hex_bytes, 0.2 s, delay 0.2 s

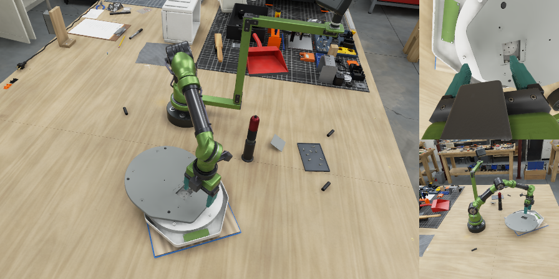R 4 801 567, -10 99 9, -78 -13 61, 79. Camera 896, 3 70 71, 100 -5 0

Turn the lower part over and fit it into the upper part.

7ED7F58918008047E9280
